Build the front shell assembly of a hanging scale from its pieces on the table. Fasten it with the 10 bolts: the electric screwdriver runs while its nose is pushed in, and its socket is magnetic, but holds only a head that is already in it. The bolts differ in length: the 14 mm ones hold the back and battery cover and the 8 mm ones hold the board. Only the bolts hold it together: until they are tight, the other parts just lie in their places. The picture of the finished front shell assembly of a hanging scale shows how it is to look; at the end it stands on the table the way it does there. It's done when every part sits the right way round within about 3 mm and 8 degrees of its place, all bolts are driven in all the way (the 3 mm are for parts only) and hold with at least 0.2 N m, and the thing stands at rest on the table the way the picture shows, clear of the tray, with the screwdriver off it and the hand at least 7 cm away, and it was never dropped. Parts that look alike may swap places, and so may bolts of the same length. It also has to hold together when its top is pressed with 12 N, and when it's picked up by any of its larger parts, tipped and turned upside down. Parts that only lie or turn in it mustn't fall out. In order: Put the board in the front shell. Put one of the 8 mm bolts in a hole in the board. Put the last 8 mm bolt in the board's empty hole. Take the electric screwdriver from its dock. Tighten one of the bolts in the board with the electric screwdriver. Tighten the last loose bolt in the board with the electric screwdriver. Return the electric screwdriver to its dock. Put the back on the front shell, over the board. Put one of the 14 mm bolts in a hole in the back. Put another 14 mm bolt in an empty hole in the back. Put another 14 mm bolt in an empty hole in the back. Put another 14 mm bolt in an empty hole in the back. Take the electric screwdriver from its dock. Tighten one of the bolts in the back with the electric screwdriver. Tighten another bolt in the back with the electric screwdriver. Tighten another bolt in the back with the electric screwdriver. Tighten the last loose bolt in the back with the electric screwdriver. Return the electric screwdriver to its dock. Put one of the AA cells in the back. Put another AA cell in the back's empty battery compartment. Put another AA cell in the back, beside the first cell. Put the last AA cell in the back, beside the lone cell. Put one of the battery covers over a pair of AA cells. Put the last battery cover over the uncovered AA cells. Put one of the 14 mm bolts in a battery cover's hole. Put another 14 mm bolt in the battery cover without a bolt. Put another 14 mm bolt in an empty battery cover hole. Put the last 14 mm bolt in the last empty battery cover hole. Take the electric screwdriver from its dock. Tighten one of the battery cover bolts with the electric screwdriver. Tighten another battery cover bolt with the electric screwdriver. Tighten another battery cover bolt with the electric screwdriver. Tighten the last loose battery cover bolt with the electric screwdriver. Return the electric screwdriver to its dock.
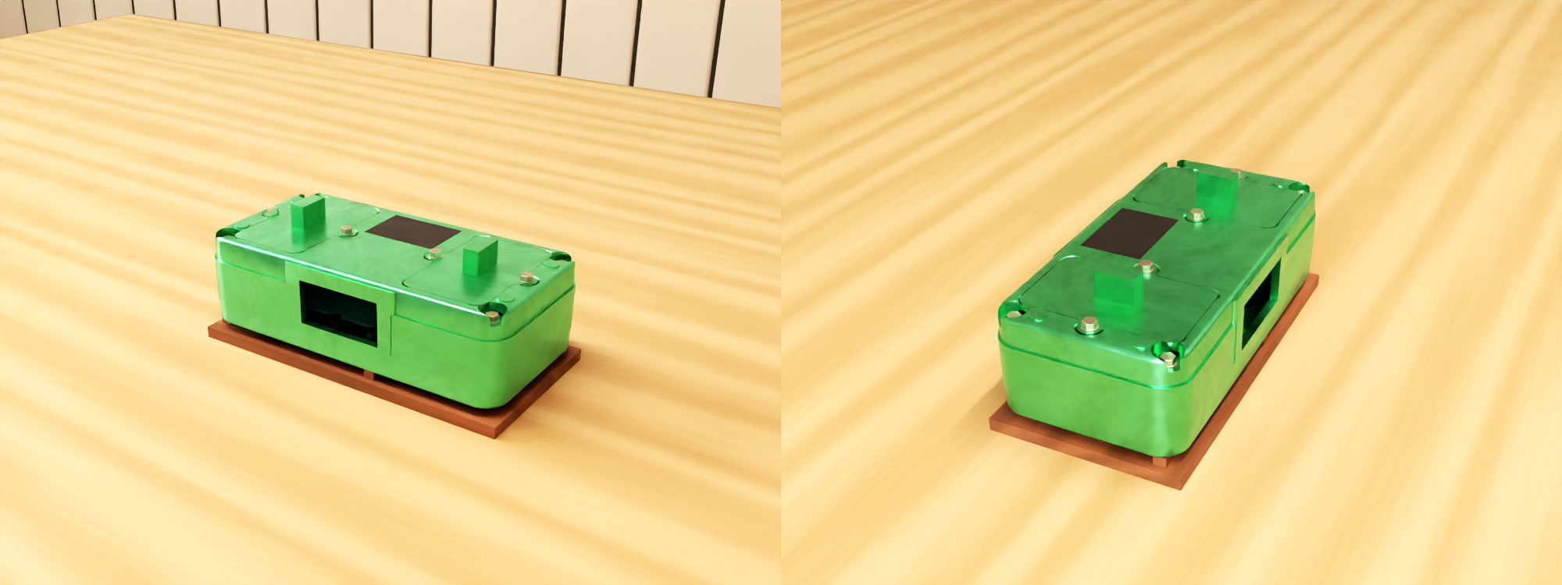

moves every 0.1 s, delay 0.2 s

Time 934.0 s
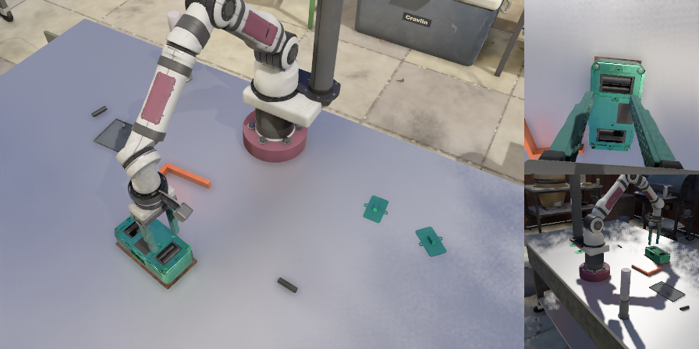C552 R444716383500600499435500424048

R474501549
R474502548501501500500
R476502548
R475502548501501501500
R474503548
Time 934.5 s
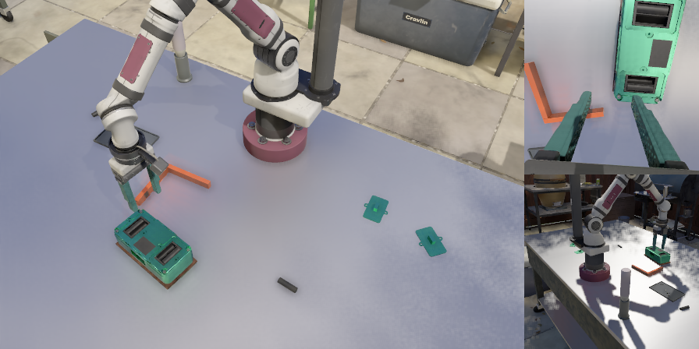C552 R430715408501600499435500424054

R474503547
R474502547
R474501548502501501500
R473501548
R473501548
